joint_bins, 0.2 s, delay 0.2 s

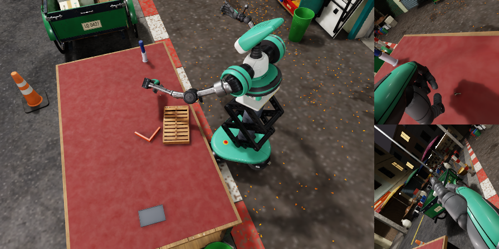R joints 21 35 19 110 65 -38 68, 608 -352 345, 64 76 4, 76 -64 3, 0, tips 64 96 80, 23 80 105, 5 84 111, -13 78 105, -32 68 91. L joints 62 39 -16 43 75 -89 -81, 603 411 50, 1 -4 -100, -44 90 -4, 2, tips 18 -34 106, 19 -59 108, 7 -43 74, -10 -40 66, -21 -39 59. Torso joints 204. Base. Camera -503 1253 1579, 39 -41 -83, -74 -67 -2

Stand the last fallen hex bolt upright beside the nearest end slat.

128 128 128 128 128 128 128 0 128 128 128 128 128 128 128 128 128 128 128 128 128 128 128 115 129 131 136 131 130 123 9 128 128 128 128 128 128 128 128 128 128 128 128 128 128 128 128 128 128 128
